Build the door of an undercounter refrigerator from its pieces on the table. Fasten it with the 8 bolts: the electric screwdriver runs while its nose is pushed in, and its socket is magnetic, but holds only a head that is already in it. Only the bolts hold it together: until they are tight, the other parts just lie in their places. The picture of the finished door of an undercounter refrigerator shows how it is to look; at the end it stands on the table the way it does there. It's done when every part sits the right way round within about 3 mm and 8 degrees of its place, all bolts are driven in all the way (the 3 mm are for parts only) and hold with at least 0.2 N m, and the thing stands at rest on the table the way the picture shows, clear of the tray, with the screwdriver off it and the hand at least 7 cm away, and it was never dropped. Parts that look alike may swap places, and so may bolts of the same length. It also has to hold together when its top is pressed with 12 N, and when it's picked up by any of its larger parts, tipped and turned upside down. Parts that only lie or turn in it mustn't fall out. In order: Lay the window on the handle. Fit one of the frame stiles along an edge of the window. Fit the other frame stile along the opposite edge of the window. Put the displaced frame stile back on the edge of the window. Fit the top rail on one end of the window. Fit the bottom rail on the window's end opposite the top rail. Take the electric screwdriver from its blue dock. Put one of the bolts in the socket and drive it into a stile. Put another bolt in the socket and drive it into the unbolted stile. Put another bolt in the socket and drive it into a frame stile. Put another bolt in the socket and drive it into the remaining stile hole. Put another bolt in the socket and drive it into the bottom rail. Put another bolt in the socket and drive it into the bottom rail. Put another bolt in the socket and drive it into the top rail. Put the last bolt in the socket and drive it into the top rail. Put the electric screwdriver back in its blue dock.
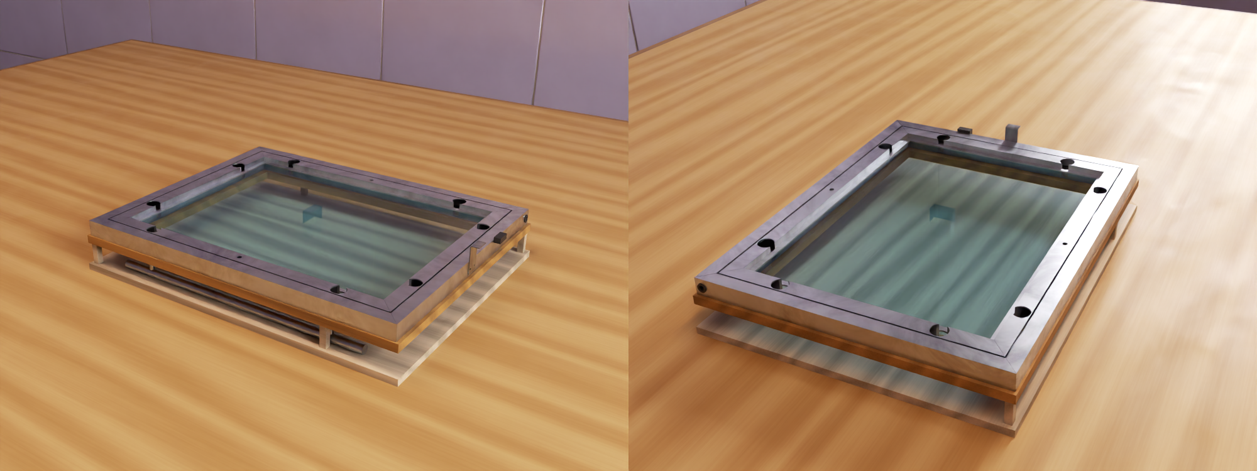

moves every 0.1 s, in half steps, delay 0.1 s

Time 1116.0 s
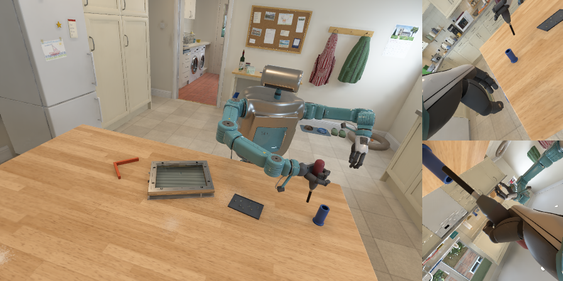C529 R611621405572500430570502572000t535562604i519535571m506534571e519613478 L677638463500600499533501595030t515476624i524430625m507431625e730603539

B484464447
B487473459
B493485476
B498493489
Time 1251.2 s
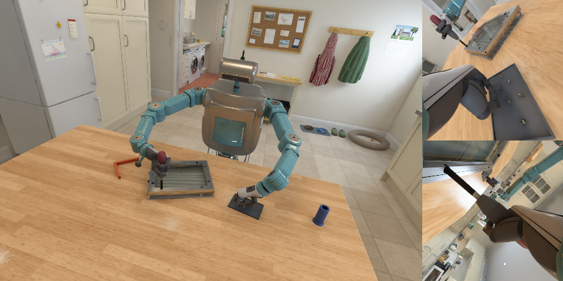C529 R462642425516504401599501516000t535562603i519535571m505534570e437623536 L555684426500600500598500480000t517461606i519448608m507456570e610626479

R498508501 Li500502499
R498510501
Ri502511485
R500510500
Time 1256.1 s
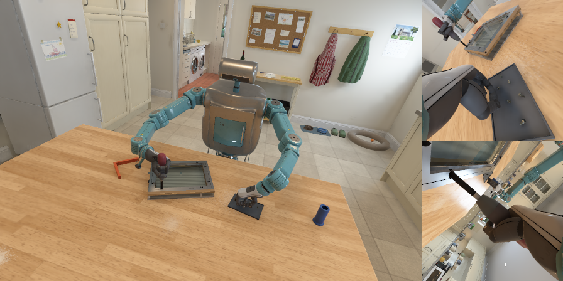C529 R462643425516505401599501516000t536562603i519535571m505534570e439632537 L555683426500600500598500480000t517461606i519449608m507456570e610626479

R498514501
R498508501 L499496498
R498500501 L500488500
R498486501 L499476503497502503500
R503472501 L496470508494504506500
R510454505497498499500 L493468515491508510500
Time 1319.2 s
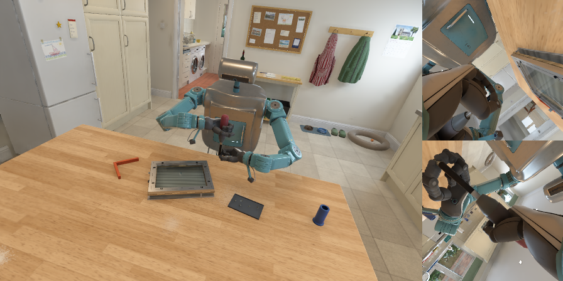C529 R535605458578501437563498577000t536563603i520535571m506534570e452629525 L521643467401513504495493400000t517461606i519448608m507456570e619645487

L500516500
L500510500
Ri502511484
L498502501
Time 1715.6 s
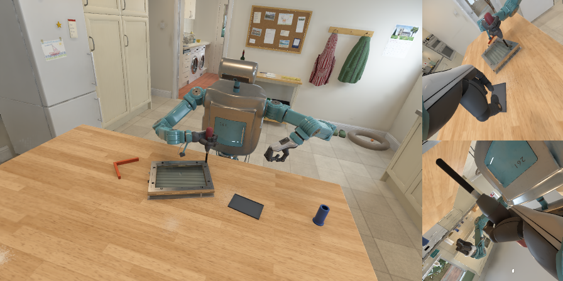C529 R525630478586497450550495586000t535563603i520536569m506535569e446649541 L590637453500600499600500508004t518467606i518439608m507457574e662611498

Ri501510487 B504543543
B504551551
B504554554
B504551551
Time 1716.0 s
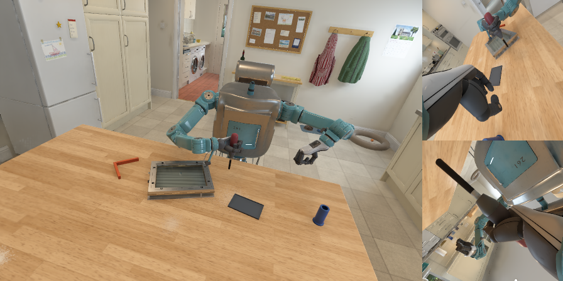C529 R570630466594498465535495594000t535563603i520536569m505535569e476649518 L638638452500600499597500525004t518467606i518439608m507457574e696611508

Rt499503498 B504542542
Rt499504498 B503528529
B501513514
Rt499504498 B502508509
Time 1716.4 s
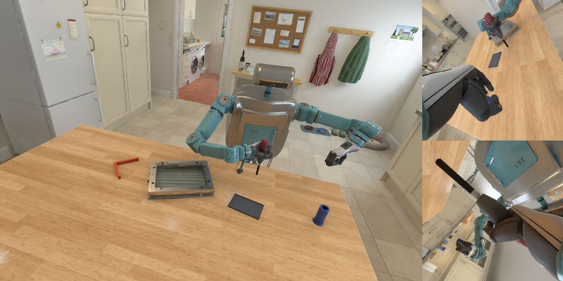C529 R591630464596498472527495596000t535563603i520536569m505535569e497649506 L659638455500600499595501533004t518467606i518439608m507457574e716611517

Rt499505498 B507516519
Rt499505497 B512531535
B516544547
Rt498505497 B518551553
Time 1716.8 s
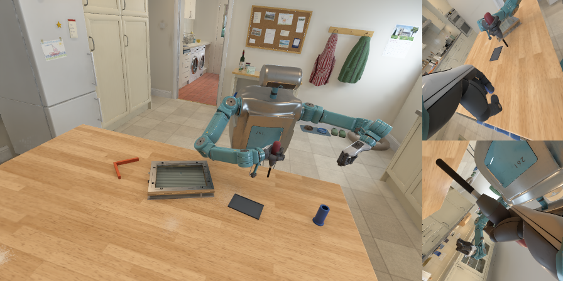C529 R614630459598498481518495598000t535564603i519536569m505535569e517649492 L683638457500600499591500541004t518467606i518439608m507457574e735611524

Rt498506497 B518551553
B516545548
Rt498506496 B512535538
Ri502510486 B508522523
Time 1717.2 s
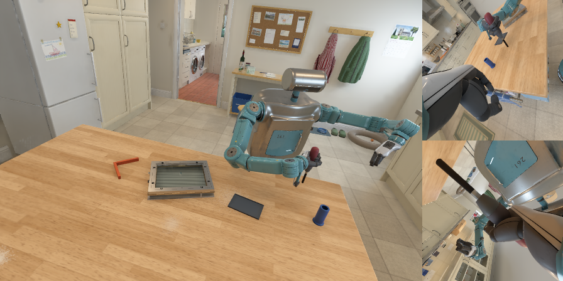C529 R653630457600498496504495600000t535564603i519536569m505535569e552649475 L722638465500600499584501554004t518467606i518439608m507457574e762611539

B503507508
Rt499503498
Rt500501499
hold
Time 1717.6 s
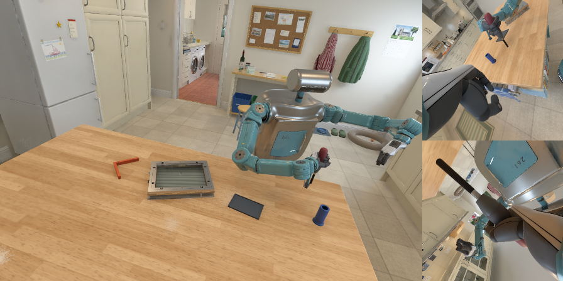C529 R655630457600498497502495600000t535564603i520536569m505535569e555649474 L724638466500600499583500555004t518467606i518439608m507457574e765611540

hold
Rt499502499
hold
hold
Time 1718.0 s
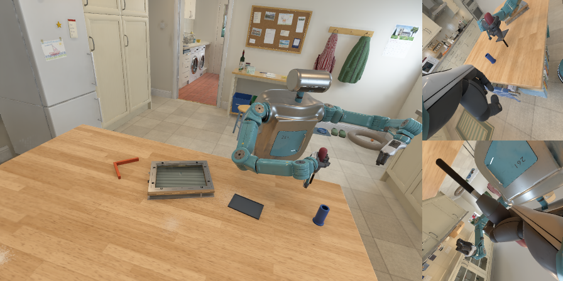C529 R656630457600498497502495600000t535563603i520536569m505535569e555649474 L724638466500600499583500555004t518467606i518439608m507457574e765611540

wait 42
Ri502510486
hold
hold
hold
hold
hold
hold
hold
hold
hold
hold
hold
hold
hold
hold
hold
hold
hold
hold
hold
hold
hold
hold
hold
hold
hold
hold
hold
hold
hold
hold
hold
hold
hold
Ri501510486
hold
hold
hold
Rt499503499
hold
Rt499504498
hold
Rt498505497
hold
Rt498505497
Rt498505497
hold
Rt498506497
Ri502510487
Rt499503498
Rt500502499
hold
Rt500502499
hold
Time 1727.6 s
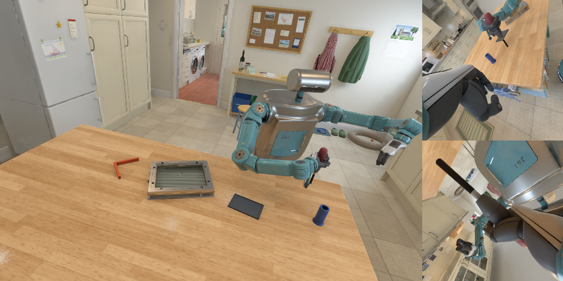C529 R656630457600498497502495600000t536563603i520536569m505535569e555649474 L724638466500600499583500555004t518467606i518439608m507457574e765611540

hold
hold
hold
hold
hold
hold
Ri502510486
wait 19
R500496500
R500488498
R499480492500502502500
R497476481500504502500i501510486
R496474465500508502500
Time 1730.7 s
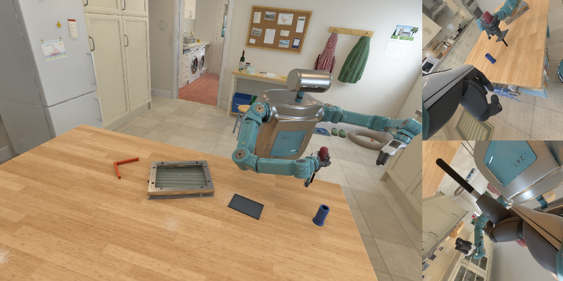C529 R656628455600498497503495600000t536563603i520536569m506535569e555647473 L724638466500600499583500555004t518467606i518439608m507457574e765611540

R495472448500512500500
R494474432500514500500
R494482420500516502500t498503498
R493486413500520502500t498504497
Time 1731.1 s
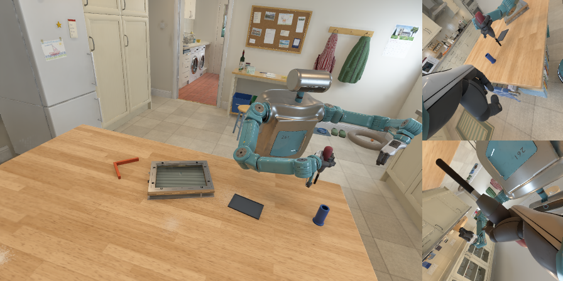C529 R654623443599498488512495599000t536563603i520536569m505535569e557642469 L724638466500600499583500555004t518467606i518439608m507457574e765611540

R491486413500520502500
R491486413500520502500t498504497
R495490412502520502500
R496496416502520500500t498505498
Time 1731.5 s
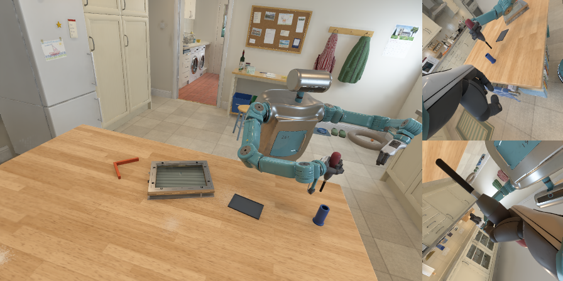C529 R653620424597498475525495597000t535564602i519536569m505535569e562636466 L724638466500600499583500555004t518467606i518439608m507457574e765611540

R496500428500518500500
R497504447500514502500t499504498
R498512465500508502500t500502499i502510486
R499516482500506502500
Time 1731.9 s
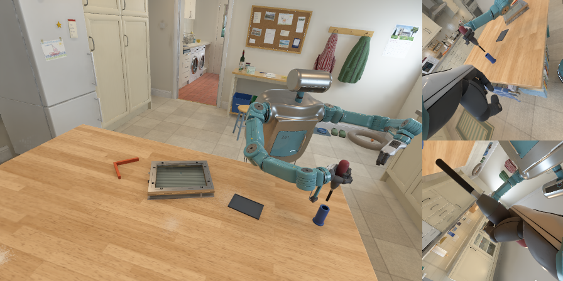C529 R652621410594498465535495594000t535564603i519536569m505535568e568633463 L724638466500600499583500555004t518467606i518439608m507457574e765611540

R499514492m500509490
R498510498
hold
Rt499502499
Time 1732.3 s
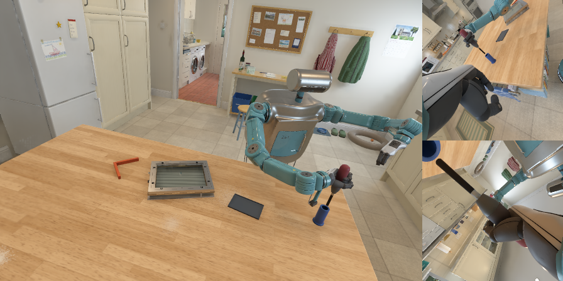C529 R652624408593498463537495593000t535563603i520536569m505535568e568634464 L724638466500600499583500555004t518467606i518439608m507457574e765611540

hold
hold
hold
hold
hold
hold
hold
hold
Ri502510487
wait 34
R500500502
R500502502
R500506500
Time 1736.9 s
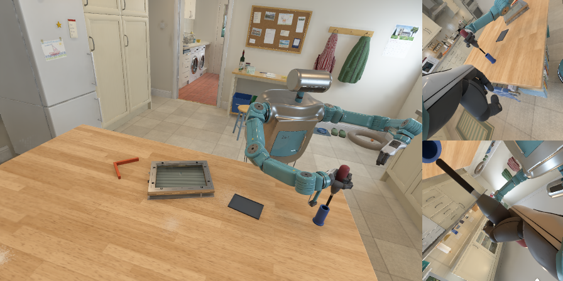C529 R652624408593498463537495593000t535563603i520536569m505535568e568634464 L724638466500600499583500555004t518467606i518439608m507457574e765611540

R498510500502498500500
R500516502
R500524502
R500532500
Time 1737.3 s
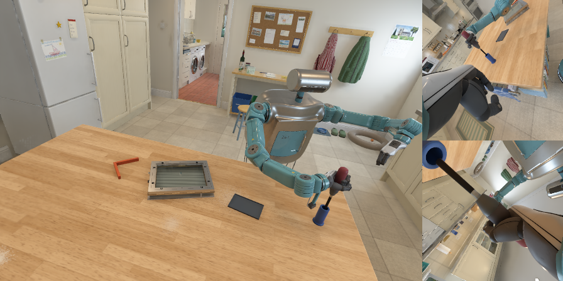C529 R652629408593497464536494593000t535563603i520536569m505535568e568635464 L724638466500600499583500555004t518467606i518439608m507457574e765611540

R500538500
R500542500
R500544500
R500544500i501510487
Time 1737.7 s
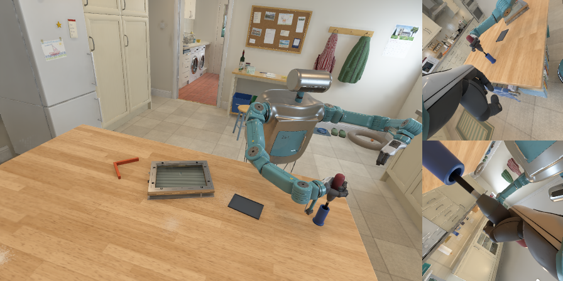C529 R652637408593497464536494593000t535563603i520536569m505535568e570638465 L724638466500600499583500555004t518467606i518439608m507457574e765611540

R498542502
R498536502
R500530500t499503498
R502524500
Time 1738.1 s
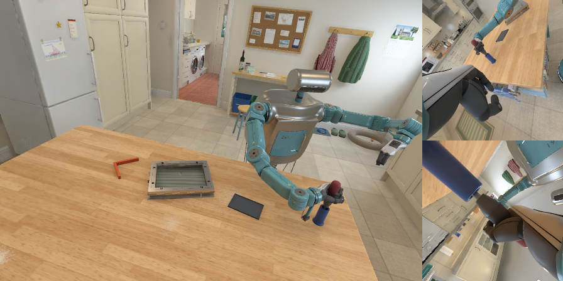C529 R651646409593497464536494593000t535563603i519536569m505535568e571641466 L724638466500600499583500555004t518467606i518439608m507457574e765611540

R500518500t499504498
R500512502
R500506500t498504497
R500502500t498505497
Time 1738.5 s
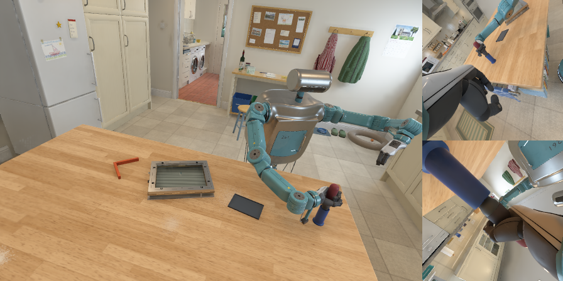C529 R651648409593497464536494593000t535563603i519536569m505535568e572642467 L724638466500600499583500555004t518467606i518439608m507457574e765611540

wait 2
Ri502510487
Rt498505497
hold
R500500500t500501500i501505495m500502498
Rt500498502i501502501m500502499
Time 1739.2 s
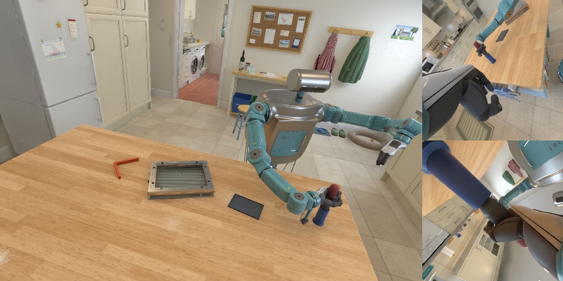C529 R651648409593497464536494593000t535564603i520536570m505535569e572642467 L724638466500600499583500555004t518467606i518439608m507457574e765611540

Rt498487512i501501525m500501511
Rt495458523i502523550m499522542
Rt484439519i504560552m499548552
Rt483442509i502566532m499566542
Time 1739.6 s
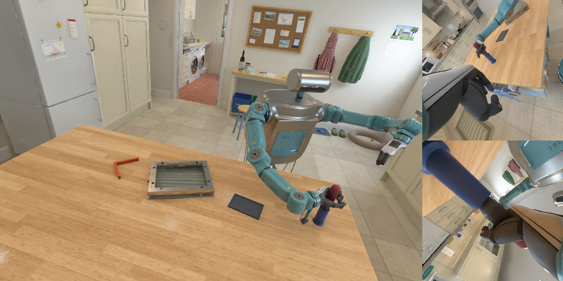C529 R651648409593498464536494593011t530528625i521556620m505551609e572641467 L724638466500600499583500555004t518467606i518439608m507457574e765611540

Rt486464499i500548505m499552517
Rt492482496i498519496m500522502
Rt496491498i499507498m500511499
Rm500506499
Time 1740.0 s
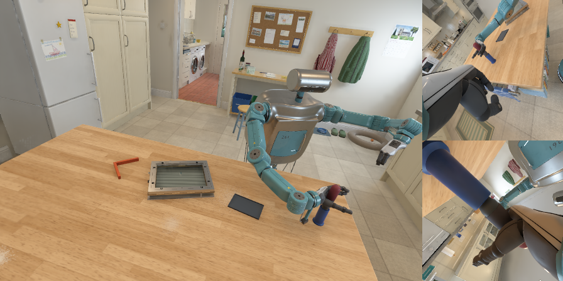C529 R651648409593498464536494593096t516491624i521603625m504600626e572641467 L724638466500600499583500555004t518467606i518439608m507457574e765611540

Ri500503499
hold
R498500502
R493500503
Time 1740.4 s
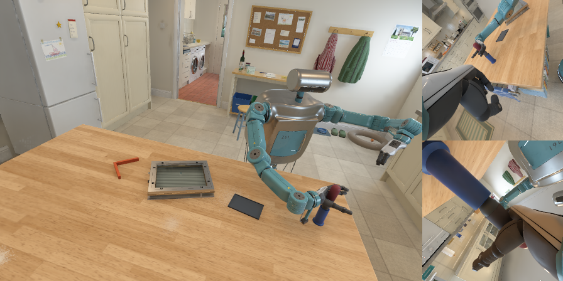C529 R651648409593498464536494593096t515488623i521605624m504606625e572642467 L724638466500600499583500555004t518467606i518439608m507457574e765611540

R485500505
R476500508
R463498514
R448494517
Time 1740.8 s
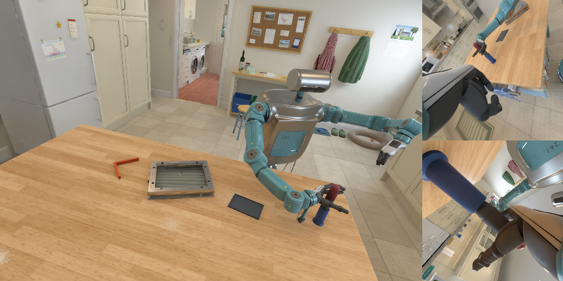C529 R646648411593498464536494593096t515488623i521605624m504606625e566644468 L724638466500600499583500555004t518467606i518439608m507457574e765611540

R435490523
R428488528
R432486529
R439486526
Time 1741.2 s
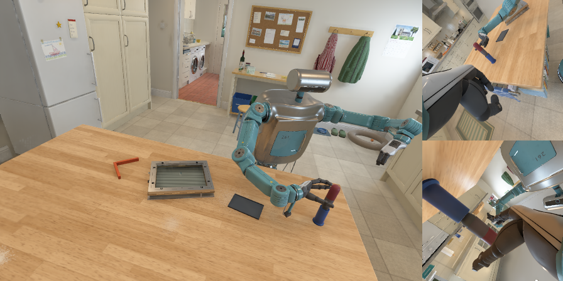C529 R632646416593498463537494593096t515488623i521605624m504606625e551646474 L724638466500600499583500555004t518467606i518439608m507457574e765611540

R454488520
R469494513
R484498507
hold
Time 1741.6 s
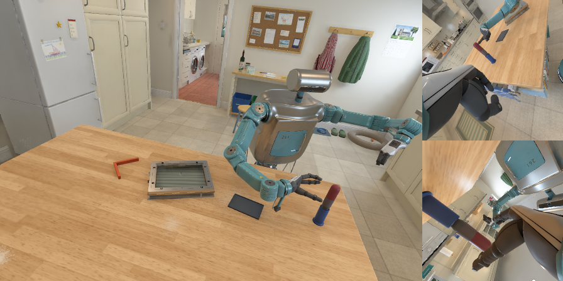C529 R625644419593498464536494593096t515488623i521605624m504606625e544647477 L724638466500600499583500555004t518467606i518439608m507457574e765611540

R500498500
hold
hold
hold
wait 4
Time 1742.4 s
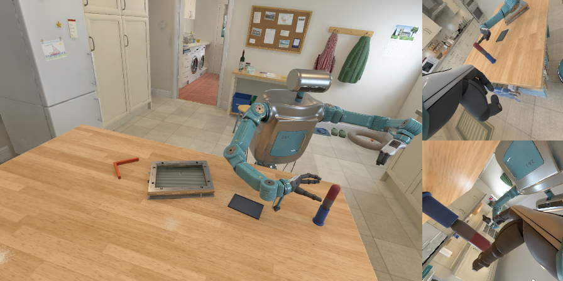C529 R625644419593498464536494593096t515488623i521605624m504606625e545647477 L724638466500600499583500555004t518467606i518439608m507457574e765611540

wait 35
E499500
E485498
E460495
E428490
E398485
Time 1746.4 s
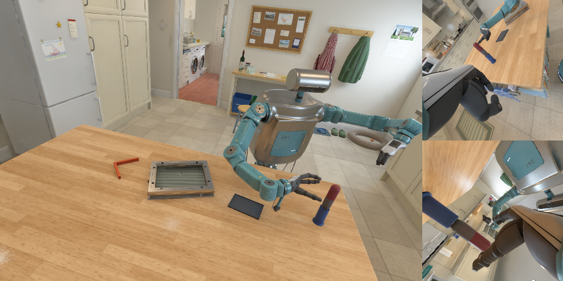C529 R625644419593498464536494593096t515488623i521605624m504606625e545647477 L724638466500600499583500555004t518467606i518439608m507457574e765611540

E373482
E357480
E351479
E355479
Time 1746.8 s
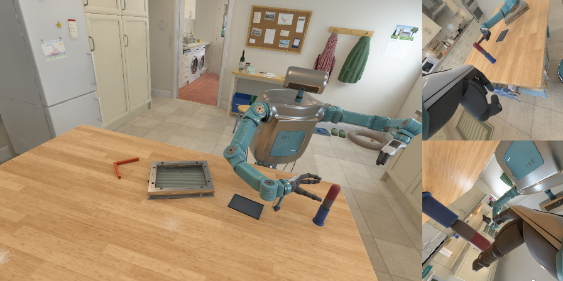C529 R625644419593498464536494593096t515488623i521605624m504606625e545647477 L724638466500600499583500555004t518467606i518439608m507457574e765611540

E371481
E395485
E427490
hold
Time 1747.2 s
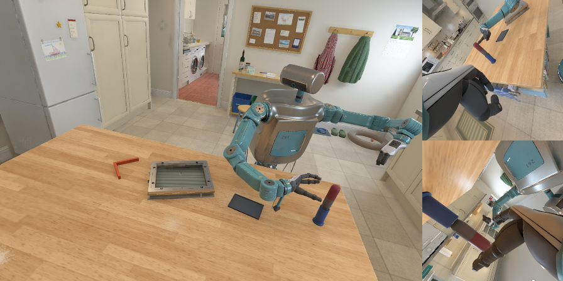C529 R625644419593498464536494593096t515488623i521605624m504606625e545647477 L724638466500600499583500555004t518467606i518439608m507457574e765611540

hold
hold
hold
hold
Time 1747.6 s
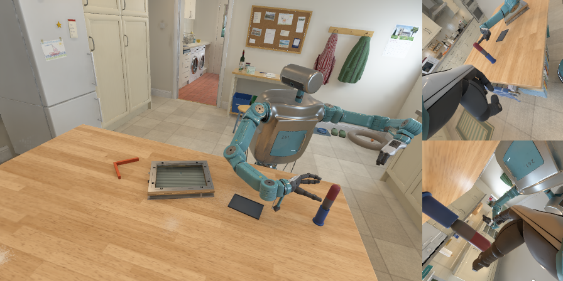C529 R625644419593498464536494593096t515488623i521605624m504606625e545647477 L724638466500600499583500555004t518467606i518439608m507457574e765611540

hold
hold
hold
hold
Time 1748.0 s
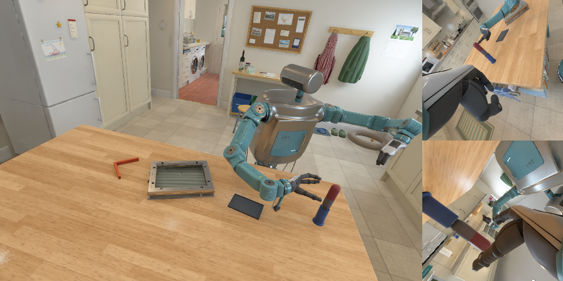C529 R625644419593498464536494593096t515488623i521605624m504606625e545647477 L724638466500600499583500555004t518467606i518439608m507457574e765611540

hold
hold
hold
hold
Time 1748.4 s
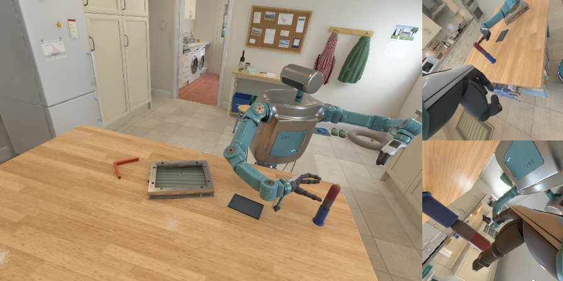C529 R625644419593498464536494593096t515488623i521605624m504606625e545647477 L724638466500600499583500555004t518467606i518439608m507457574e765611540

done
